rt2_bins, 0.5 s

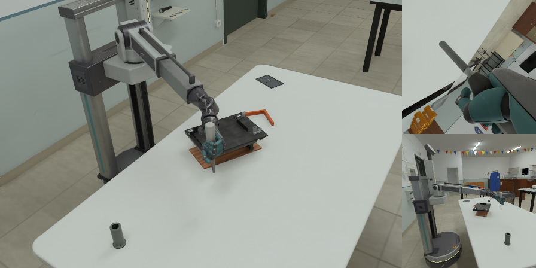R 793 -478 237, 0 -99 -17, 93 6 -35, 0, tips 36 65 102, 19 32 74, 5 29 74, -8 25 70, -20 27 69. Base. Camera 1437 -1364 1103, -49 66 -57, 82 57 -4

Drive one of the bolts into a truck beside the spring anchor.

0 128 129 128 128 128 128 255 128 128 128 129 128 129 128 128 128 128 128 128 128 128 128 162 210 128
